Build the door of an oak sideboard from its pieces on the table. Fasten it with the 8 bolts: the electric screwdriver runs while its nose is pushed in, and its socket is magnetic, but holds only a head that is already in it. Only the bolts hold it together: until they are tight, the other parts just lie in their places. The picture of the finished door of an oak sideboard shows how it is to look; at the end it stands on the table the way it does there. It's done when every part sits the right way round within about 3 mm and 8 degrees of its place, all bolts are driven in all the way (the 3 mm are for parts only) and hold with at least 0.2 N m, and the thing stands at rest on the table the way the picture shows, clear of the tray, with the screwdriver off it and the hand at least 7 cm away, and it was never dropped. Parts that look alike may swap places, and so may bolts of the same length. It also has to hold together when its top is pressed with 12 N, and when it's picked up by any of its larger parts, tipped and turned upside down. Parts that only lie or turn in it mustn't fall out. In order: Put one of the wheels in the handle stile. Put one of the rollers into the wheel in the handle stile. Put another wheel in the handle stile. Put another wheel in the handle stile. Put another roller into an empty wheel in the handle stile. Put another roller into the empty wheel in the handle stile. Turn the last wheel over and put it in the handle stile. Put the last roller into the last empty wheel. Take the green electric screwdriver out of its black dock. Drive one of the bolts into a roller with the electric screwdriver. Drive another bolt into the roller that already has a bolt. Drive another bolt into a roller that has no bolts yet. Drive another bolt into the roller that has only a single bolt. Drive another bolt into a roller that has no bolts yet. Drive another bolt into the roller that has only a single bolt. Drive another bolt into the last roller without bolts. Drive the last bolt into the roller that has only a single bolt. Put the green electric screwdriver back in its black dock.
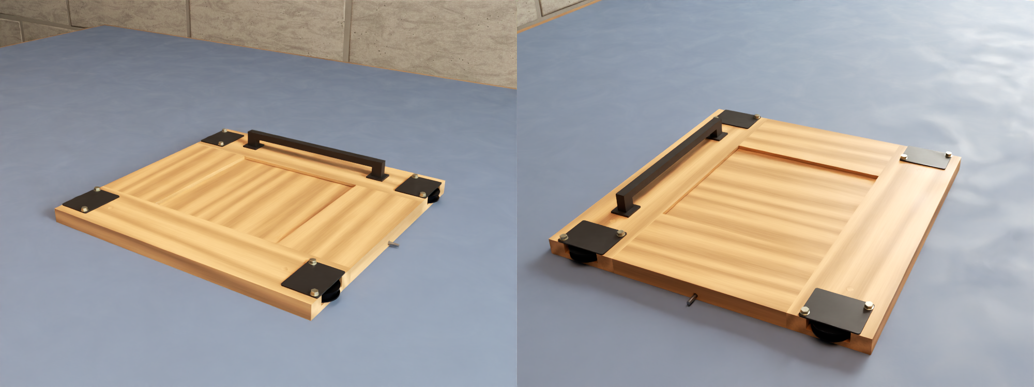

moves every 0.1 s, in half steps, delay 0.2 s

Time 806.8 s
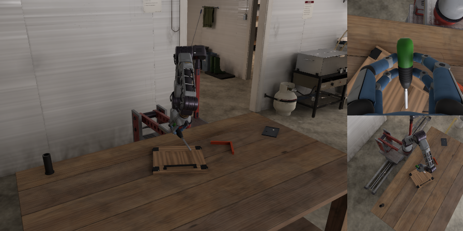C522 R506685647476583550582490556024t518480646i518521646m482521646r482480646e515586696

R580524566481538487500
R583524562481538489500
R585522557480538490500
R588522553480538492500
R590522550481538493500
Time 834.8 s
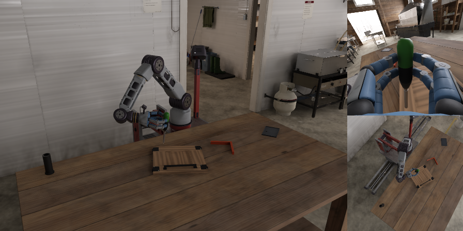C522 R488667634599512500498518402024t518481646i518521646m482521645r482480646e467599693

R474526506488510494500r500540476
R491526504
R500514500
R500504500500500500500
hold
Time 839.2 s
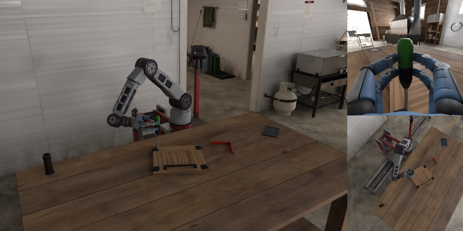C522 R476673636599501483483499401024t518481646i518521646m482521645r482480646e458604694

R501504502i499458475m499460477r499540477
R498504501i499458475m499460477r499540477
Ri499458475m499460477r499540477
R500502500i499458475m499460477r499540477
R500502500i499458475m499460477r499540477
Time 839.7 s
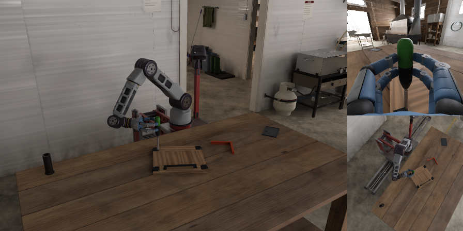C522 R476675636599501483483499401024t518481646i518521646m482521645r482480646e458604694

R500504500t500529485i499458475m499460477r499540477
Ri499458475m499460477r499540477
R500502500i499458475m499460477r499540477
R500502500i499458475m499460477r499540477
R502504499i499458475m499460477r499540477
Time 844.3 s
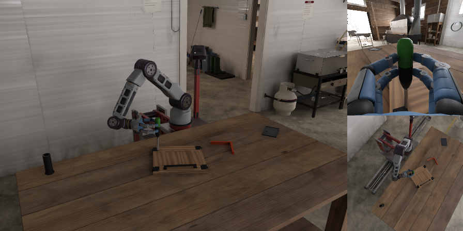C522 R476677636599501483483499401024t519481646i518521646m482521645r482480646e457606693

Ri499458475m499460477r499540477
R500504500i499458475m499460477r499540477
Ri499458475m499460477r499540477
R500506500i499458475m499460477r499540477
Ri499458475m499460477r499540477
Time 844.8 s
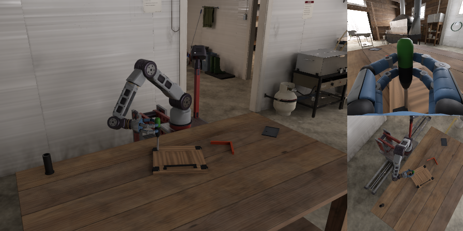C522 R476677636599501483483499401024t519481646i518521646m482521645r482480646e457606693

Ri499458475m499460477r499540477
Ri499458475m499460477r499540477
R499506498i499458475m499460477r499540477
Ri499458475m499460477r499540477
Ri499458475m499460477r499540476
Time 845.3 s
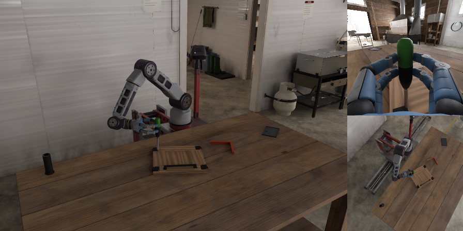C522 R476677636599501483483499401024t519481646i518521646m482521645r482480646e457606693

R503504501i499458475m499460477r499540476
Ri499458475m499460477r499540476
R500504500i499458475m499460477r499540477
Ri499458475m499460477r499540477
Ri499458475m499460477r499540477
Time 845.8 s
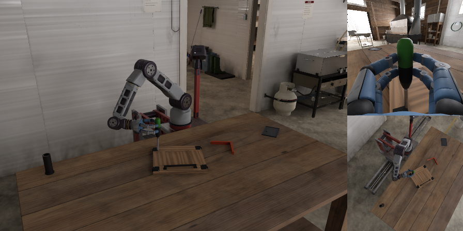C522 R476677636599501483483499401024t519481646i518521646m482521645r482480645e457606693

Ri499458475m499460477r499540477
Ri499458475m499460477r499540477
Ri499458475m499460477r499540477
Ri499458475m499460477r499540477
Ri499458475m499460477r499540477
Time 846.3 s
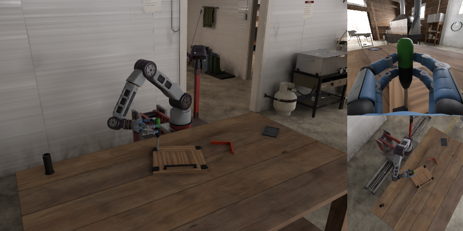C522 R476677636599501483483499401024t519481646i518521646m482521645r482480645e457606693

R500504500i499458475m499460477r499540477
Ri499458475m499460477r499540477
R500506500i499458475m499460477r499540477
Rt500527486i499456472m499457474r499538478
Ri499456472m499458474r499538478
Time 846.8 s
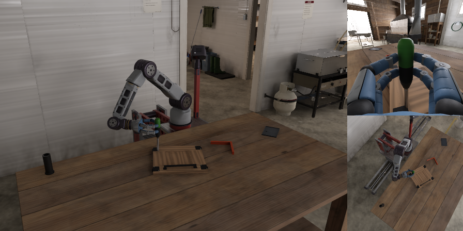C522 R476677636599501483483499401024t519482645i518522646m482522646r482481645e457606693

Ri499456473m499458475r499538478
Rt500528486i499457474m499459476r499539478
Ri499458474m499459476r499539478
Ri499457474m499459476r499539478
Ri499457474m499459476r499539478
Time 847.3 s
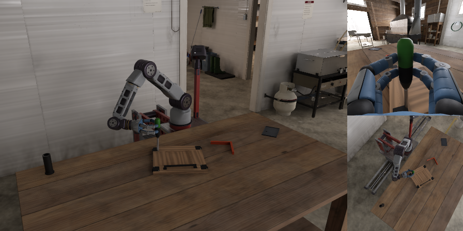C522 R476678636599501483483499401024t519481645i518521646m482521646r482480645e457606693

Ri499458474m499459476r499539478
Ri499458474m499459476r499539478
Ri499457474m499459476r499539478
Ri499457474m499459476r499539478
Ri499458474m499459476r499539478
Ri499458474m499459476r499539478
Ri499457474m499459476r499539478
Ri499457474m499459476r499539478
Ri499457474m499459476r499539478
Ri499457474m499459476r499539478
Ri499457474m499459476r499539478
Ri499457474m499459476r499539478
Ri499457474m499459476r499539478
Ri499457474m499459476r499539478
Ri499457474m499459476r499539478
Ri499457474m499459476r499539478
Ri499457474m499459476r499539478
Ri499457474m499459476r499539478
Ri499457474m499459476r499539478
Ri499457474m499459476r499539478
Ri499457474m499459476r499539478
Ri499457474m499459476r499539478
Ri499457474m499459476r499539478
Ri499457474m499459476r499539478
Rt500528487i499457474r499539478
Ri499457474r499539478
Ri499457474r499539478
Rt500529486m499459475
Ri499458474m499459476r499539478
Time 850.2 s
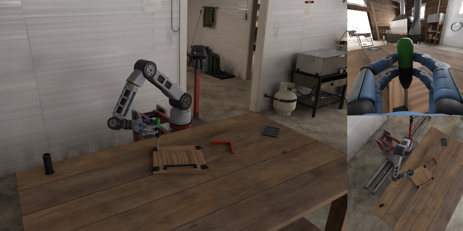C522 R476678636599501483483499401024t519480646i518521646m482521645r482480645e457606693

Ri499458474m499459476r499539478
Ri499458474m499459476r499539478
R506498499501500506500i499458474m499459476r499539478
R517494499502500513500i499458474m499459476r499539478
R530494497503500521500i499458474m499459476r499539478
R539498493507500528500i499458474m499459476r499539478
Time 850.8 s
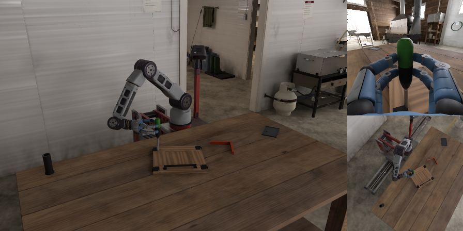C522 R476678636599502483483499401024t519480646i518521646m482521645r482480645e457605693

R545500492506500531500i499458474m499459476r499539478
R545502492504500531500i499458474m499459476r499539478
R542504495504500531500i499458474r499539478
R538504495505502529500i499458474m499460476r499540478
R531502496504502522500i499458474
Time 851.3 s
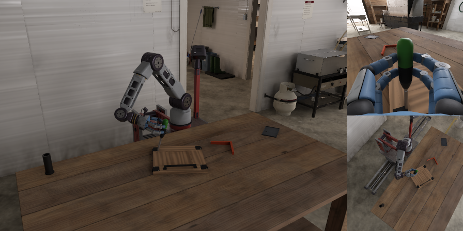C522 R485678635596525484483499401024t519480646i518521646m482521645r482480645e469595698

R523500498503500516500i499458474r499540477
R516494497503500510500m499460476r499540477
R514486498501500506500r499540477
R514482498r499540477
R512478497r499540477
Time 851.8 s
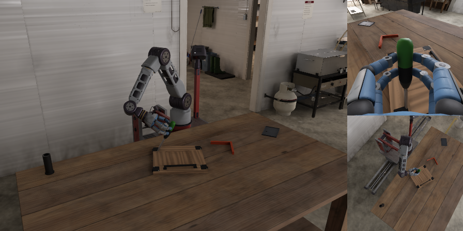C522 R493679633588546485483500401024t519480646i518520645m482520645r482480646e478588702

R505484497
hold
R500498500
hold
hold
hold
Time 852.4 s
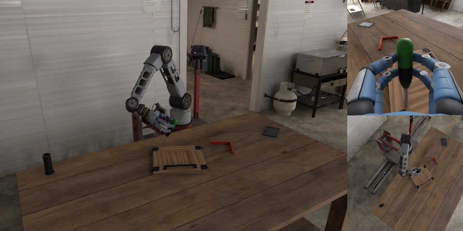C522 R496675633587547485483499401024t519480646i518520645m482520645r482480646e481586704

hold
hold
hold
Ri500459475
hold
hold
hold
hold
hold
hold
hold
hold
hold
Rr500540476
hold
hold
hold
hold
hold
hold
hold
hold
hold
hold
hold
hold
hold
Rm500460477
hold
hold
hold
hold
hold
hold
hold
hold
Rr500541476
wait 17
Ri500459476
hold
hold
hold
hold
hold
hold
hold
hold
R503498501
R512492503502498499500
R525488506504498498500
R545488510507496497500
R565490515509496496500
R581494521511494495500
R587496525513492496500
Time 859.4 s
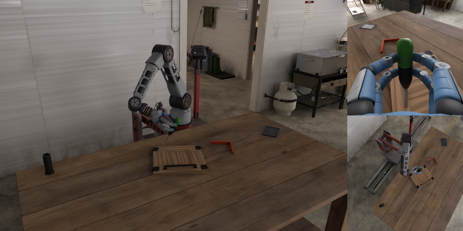C522 R502673634588546488485502401024t519480646i518520645m482520645r482480646e484585705

R592498525513492496500
R594500526513492496500
R594500526513492496500
R594500526513492496500
R594500526513492496500r500541475
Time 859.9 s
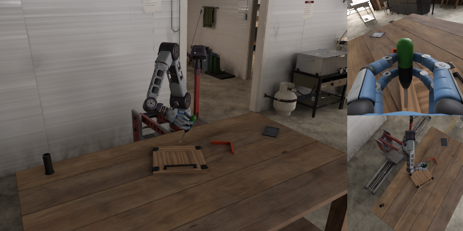C522 R526673640590543499492514401024t519480646i518520645m482520645r482480646e494582706

R594502524513492496500
R595500523513492496500
R598498524513492496500
R598500524514492498500
R596504525516492497500
